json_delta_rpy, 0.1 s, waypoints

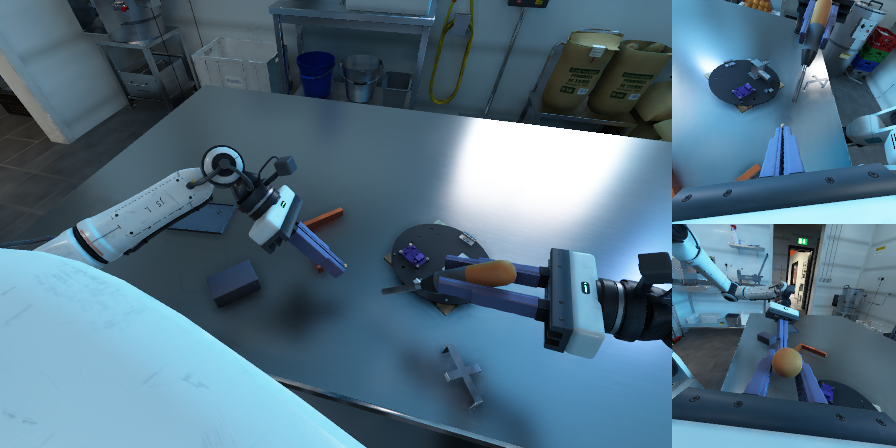R 440 40 933, -12 96 -26, 99 11 -6, 34. L 414 221 841, 15 -72 -68, -84 -45 29, 3. Base. Head 33 48. Camera 137 43 1318, 57 37 -74, 54 -84 0

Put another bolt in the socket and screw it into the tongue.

{"right": {"position": {"x": -0.2, "y": 0.3, "z": 0.3}, "rotation": {"roll": -0.8, "pitch": -0.2, "yaw": -0.2}, "grip": 0.00}, "left": {"position": {"x": 1.1, "y": -35.2, "z": -4.6}, "rotation": {"roll": 0.9, "pitch": -14.2, "yaw": -13.1}, "grip": 0.05}, "head": {"pan": -0.1, "tilt": 0.0}}
